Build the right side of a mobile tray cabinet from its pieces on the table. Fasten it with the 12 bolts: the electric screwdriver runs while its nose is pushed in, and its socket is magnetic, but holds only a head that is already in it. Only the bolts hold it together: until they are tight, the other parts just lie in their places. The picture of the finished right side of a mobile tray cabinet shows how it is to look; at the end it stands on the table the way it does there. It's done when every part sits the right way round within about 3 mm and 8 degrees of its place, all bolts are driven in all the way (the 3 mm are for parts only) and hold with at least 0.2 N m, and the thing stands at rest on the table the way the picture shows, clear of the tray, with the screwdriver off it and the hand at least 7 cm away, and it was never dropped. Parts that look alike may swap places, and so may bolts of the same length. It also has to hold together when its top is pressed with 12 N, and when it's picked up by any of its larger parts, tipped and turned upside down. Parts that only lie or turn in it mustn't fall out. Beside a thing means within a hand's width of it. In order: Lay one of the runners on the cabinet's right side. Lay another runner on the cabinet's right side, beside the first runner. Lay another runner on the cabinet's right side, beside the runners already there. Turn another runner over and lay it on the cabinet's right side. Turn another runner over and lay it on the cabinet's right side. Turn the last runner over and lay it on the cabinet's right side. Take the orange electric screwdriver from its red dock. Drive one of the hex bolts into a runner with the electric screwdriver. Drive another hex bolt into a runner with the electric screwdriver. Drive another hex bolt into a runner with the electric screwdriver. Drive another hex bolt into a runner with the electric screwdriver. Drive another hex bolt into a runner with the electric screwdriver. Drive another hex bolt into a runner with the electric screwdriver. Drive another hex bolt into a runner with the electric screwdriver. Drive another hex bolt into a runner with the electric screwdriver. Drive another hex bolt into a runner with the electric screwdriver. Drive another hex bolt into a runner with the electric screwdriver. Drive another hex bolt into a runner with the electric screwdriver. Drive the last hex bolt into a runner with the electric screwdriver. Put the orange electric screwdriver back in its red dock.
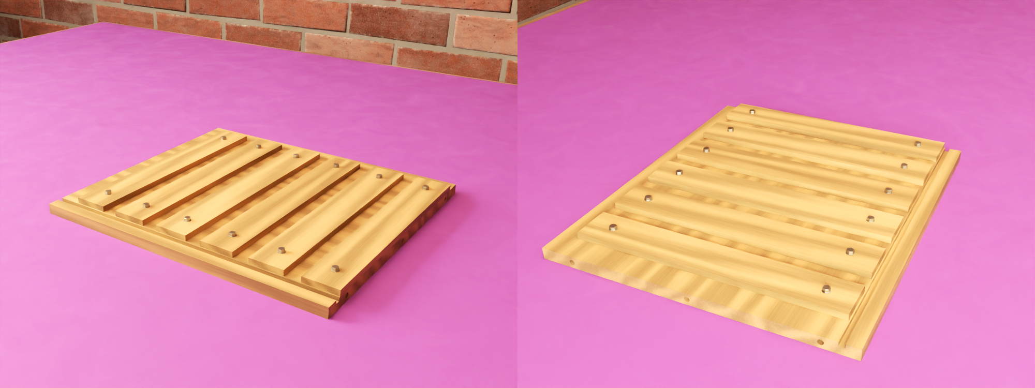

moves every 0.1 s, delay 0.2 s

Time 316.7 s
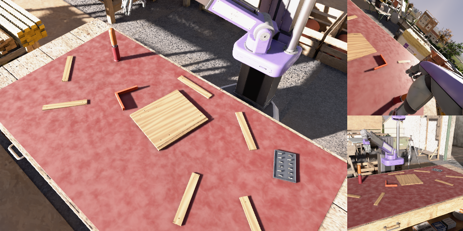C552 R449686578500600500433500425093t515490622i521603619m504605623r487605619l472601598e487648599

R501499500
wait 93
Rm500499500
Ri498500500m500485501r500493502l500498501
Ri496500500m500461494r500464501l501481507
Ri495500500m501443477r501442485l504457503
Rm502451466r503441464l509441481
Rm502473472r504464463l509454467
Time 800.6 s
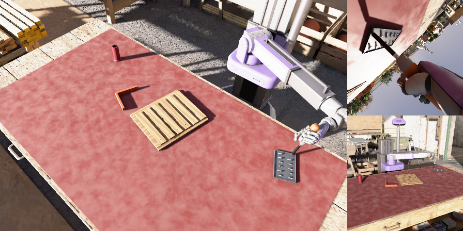C552 R627736413402497521479517404000t536565602i519531574m506529574r492525570l480527571e671730453

R502499500m500500499
R502499500
hold
hold
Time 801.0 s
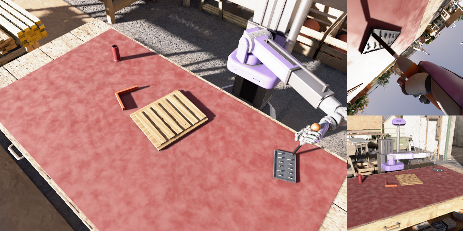C552 R627736413402496518481517403000t536565602i519531574m506529574r492525570l480527571e672731454

hold
hold
R500499501500500498500r500503484
hold
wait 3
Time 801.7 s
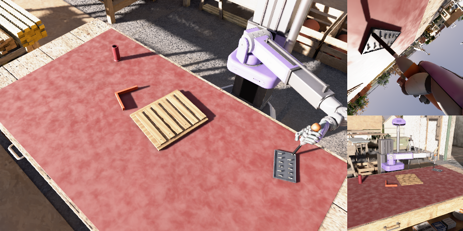C552 R628736413402496519481516403000t536565602i519531574m506529574r492525570l480527571e672731453

hold
R499498500
R497498500m500501498
R498497500
R497496500500500498500
R494495499501499495500
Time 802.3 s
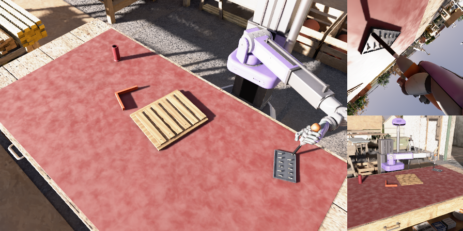C552 R627736412402497518481517403000t536565602i519531574m506529574r492526570l480527571e671730453

R489495498502497491500i500500480
R485497497502495486500
R483500497502495482500m500500498
R483502497501495481500i501500480
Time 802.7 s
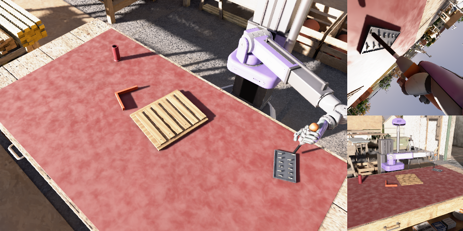C552 R624735411401506515486521403000t536565602i519531574m506529574r492526570l480527571e667725454

R484504497500494480500
R486506498499494480500m500499499
R488508499498494480500
R490510500497494481500
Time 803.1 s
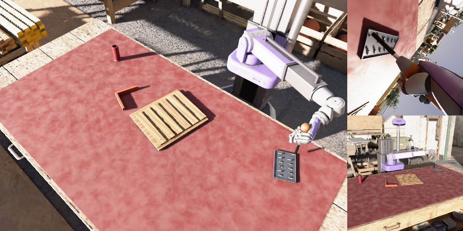C552 R618738409404527509498524403000t536565602i519531574m505529574r492526570l480527571e659718455

R491512500496494481500
R490513501495495481500
R490514501495495480500m500500498
R490515502494496481500
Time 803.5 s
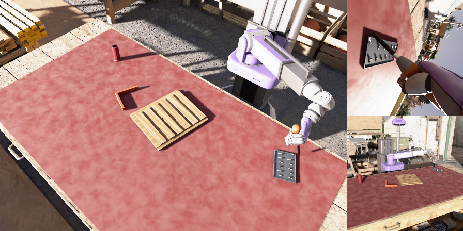C552 R614744408415553500512519402000t536565602i519531574m506529574r492526570l480527571e645714460

R490516503493496482500
R491515504493497484500
R493512503494497487500
R496508502496498490500
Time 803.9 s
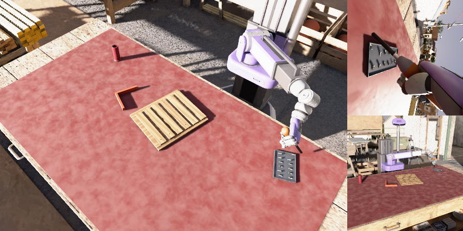C552 R611752409430571490520507402000t536565602i519531574m506529574r492526570l480527571e634716465

R498504502498499494500
R499501502499500497500
hold
R500498501
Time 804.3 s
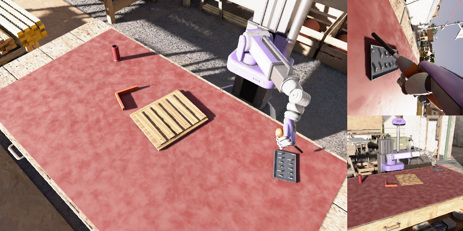C552 R610755409437576487522501403000t536565602i519531574m506529574r492526570l480527571e630718467

hold
hold
hold
Rr499503484
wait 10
Rm500501499
hold
hold
Rr500503483
Rm500500498
hold
R497500501499499498500
R493503500497498496500
R485508499494496492500
R479513497492494489500m500499498
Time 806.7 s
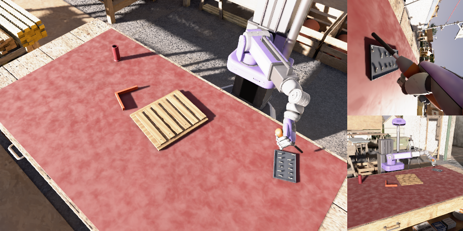C552 R610755409438577485523500403000t536565602i519531574m505529574r492526570l480527571e628719468

R474516497490493487500
R474517497489493486500
R477516497489494487500
R480513497491495489500
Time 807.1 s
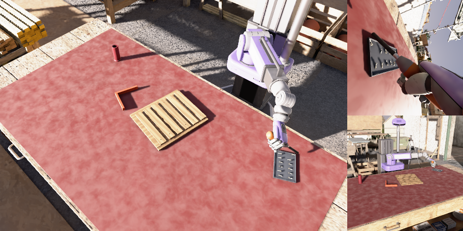C552 R603760407449582475529489405000t536565602i519531574m505529574r492526570l480527571e618724471

R486507498494496492500
R492503500496498495500
R497502500m500500499
R500503501
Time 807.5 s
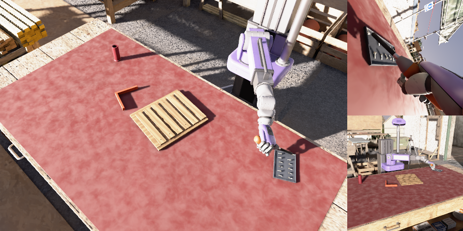C552 R596767405464585461533473410000t536565602i519531574m505529574r492526570l480527571e604732474

R501504500
R501503500
R501503501
R501502502
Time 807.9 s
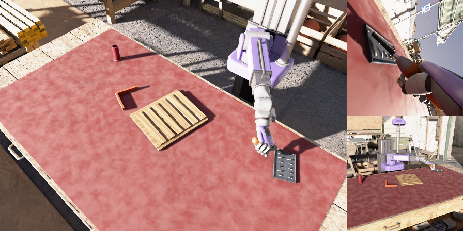C552 R596769404465585460533471410000t536565602i519531574m505529574r492526570l480527571e604734474

R502500503
R501499503
R501499504i501500481
R500499504r499503483
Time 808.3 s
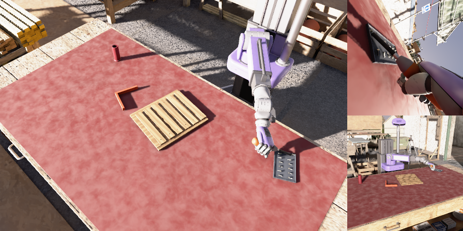C552 R596770405465585460532471410000t536565602i519531574m505529574r492526570l480527571e604734475

R500498503
hold
Rl503500480
hold
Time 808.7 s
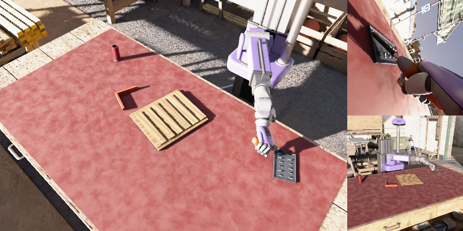C552 R596770406465585460532471410000t536566602i519531574m505529574r492525570l480527571e604734475

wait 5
R501499502l502500480
R502500501
R503500501m500501498
R504499500
R504498500
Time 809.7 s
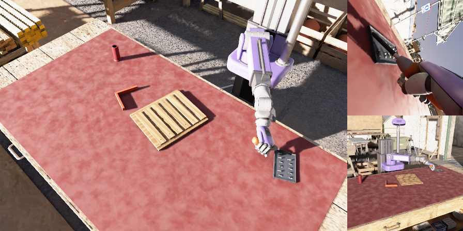C552 R597770406465585460532471410000t536566601i519531574m505529574r492525570l480527571e605735475

R503498500
Rr500503483
R502499501502500501500m500500499
R501500504508503500500
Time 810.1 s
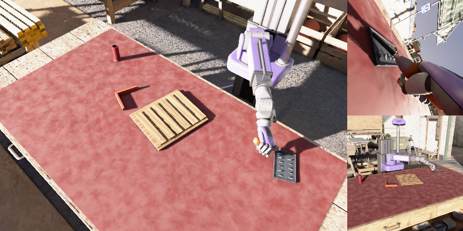C552 R598770405466585460532471410000t536566601i519531574m505529574r491525570l480527571e605735475

R501500506511505500500l503500480
hold
R501498503
R501498502501500501500m500499498
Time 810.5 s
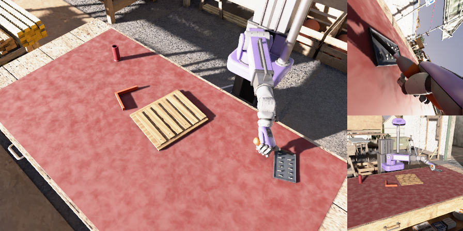C552 R598770407465589470527480406000t536566601i519531574m505529574r492526570l480527571e607732472

hold
hold
hold
hold
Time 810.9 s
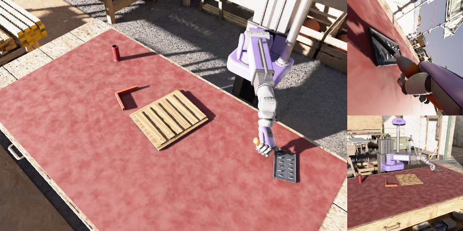C552 R598770407465589471527480406000t536566601i519531574m505529574r492525570l480527571e607731472

hold
R499498501
R496498501
R495499503505502501500
R496499506512505500500m500500499
R499499506512506500500
R503498504
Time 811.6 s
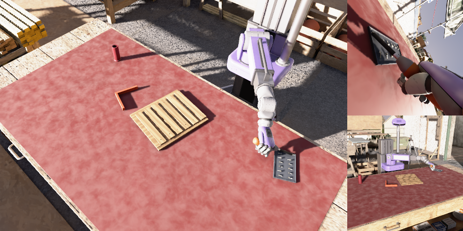C552 R597771407464590473526482405000t536566601i519531574m505529574r492526570l480527571e606731472

R504498502l502500480
R504498500
R503499502505502500500
R502500505510505500500
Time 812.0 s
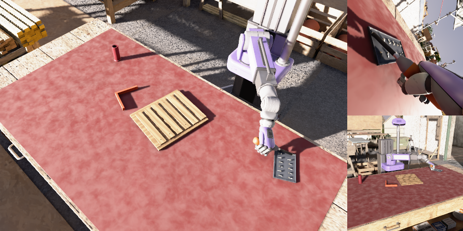C552 R597771409464592485521492403000t536566601i519531574m505529574r492526570l480527571e608728469

R499500505510505500500
R495499503
R495500503507503500500
R496500505512506500500l503500480
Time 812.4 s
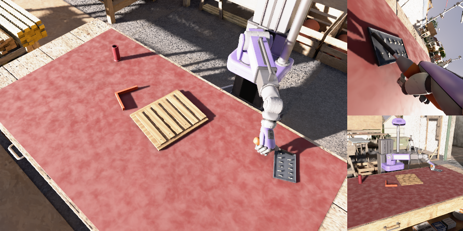C552 R597771411464593496516502401000t536565602i519531574m505529574r492526570l480527571e609725465

R500499505512506500500
R504499504507503501500m501500499
R505498503
R504498502
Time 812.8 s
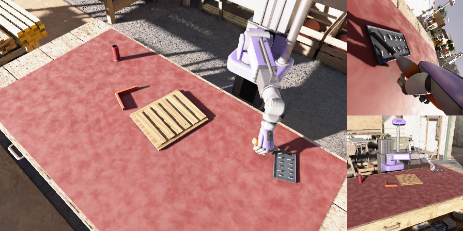C552 R596771412466593508511513401000t536565602i519531574m505529574r492526570l480527571e609723460

R502498503505502501500
R502498505510505501500
R499498505510505501500m500500499
R496499504506502501500
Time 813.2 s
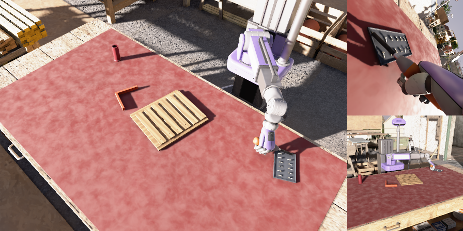C552 R598771413466593513509517402000t536565601i519531574m506529574r492526570l480527571e610722459

R495499504507503501500m499501499
R497499506512505500500l502500480
R501499505512505500500
R505499503507503501500t498505498
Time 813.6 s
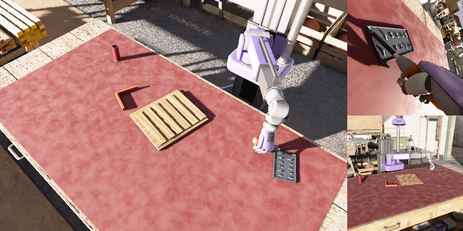C552 R597771415467591525503527404000t536565602i519531574m506529574r492526570l480527571e610720454

R506498501
R504499500501500502500m500500498
R502498502505502502500
R502498504510505501500m500499498
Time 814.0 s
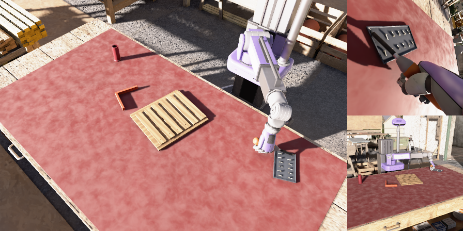C552 R598771417470588536499537407000t536565602i519531574m505529574r492526570l480527571e611718449

R501496504510504501500
R499496503506502501500
R498494502l503500480
R498493501t498505496
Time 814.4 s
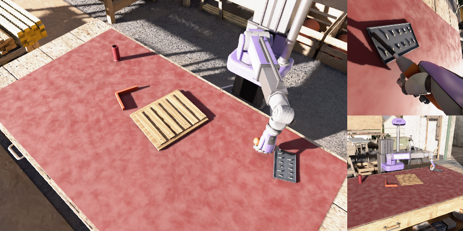C552 R599770418472585545495546411000t536565603i519531574m505529574r492526570l480527571e611717445

R499492500
R500491499499500501500
R503491498499500502500t498505497
R506492496500500503500m501500499
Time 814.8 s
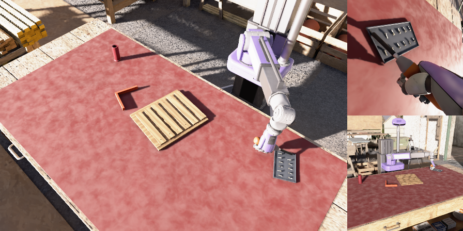C552 R598768418471583547494548412000t536565601i519531574m505529574r492526570l480527571e611715444

R513490493500500504500
R519487490500500506500
R520487490500500506500
R516490492500500505500t498505498
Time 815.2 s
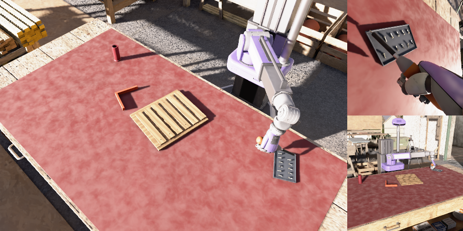C552 R602765416467582547491547412000t536566601i519531574m506529574r492526570l480527571e618713441

R509494496
R504496499m500500499
hold
hold
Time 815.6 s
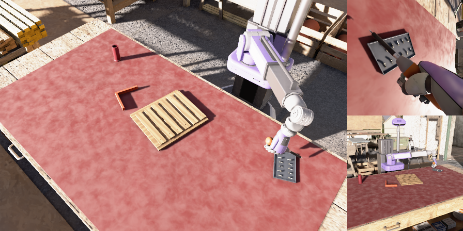C552 R607762413462579548488547412000t536565602i519531574m506529574r492526570l480527571e624712438

Rm499500499
hold
hold
Rl502500480
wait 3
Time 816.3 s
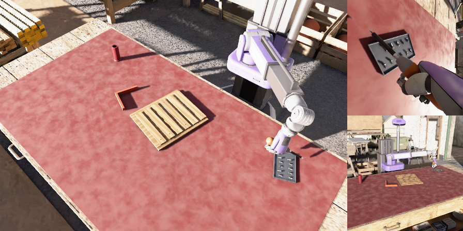C552 R607762413463580548488547412000t536565602i519531574m505529574r492526570l480527571e624712438

Rm501500498
Ri500500482
Rt498506496l503500480
hold
Ri501500482
hold
hold
hold
hold
Rm500500498r499503484
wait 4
Rm499500499
hold
hold
Rt499505497
hold
hold
Rm501499498
Rr500503483
hold
Ri501500482
hold
hold
Rm500500499l502500480
hold
Rt498505497
R499497501
R497493503
R493488507500501501500
R485482512500502503500l503500480
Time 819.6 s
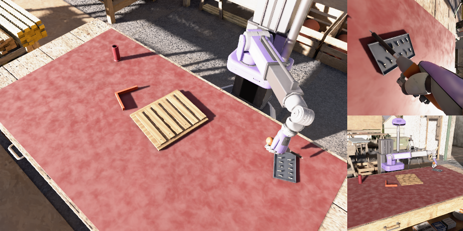C552 R606761413463580548489547412000t536565602i519531574m506529574r492526570l480527570e623711438

R477479518500503505500
R468478524501504507500m500501498
R463479528502505508500
R461478530502505509500
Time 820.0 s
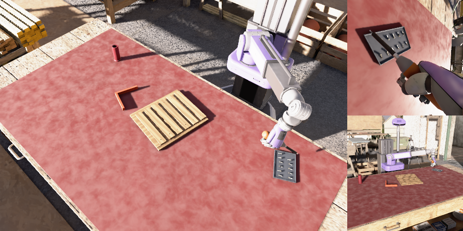C552 R600755418460578549484547413000t536565602i519531574m506529574r492526570l480527571e621708441

R462478530503506509500
R462479532503506510500
R460480534503506510500t497505498
R459482534504507510500m500500498
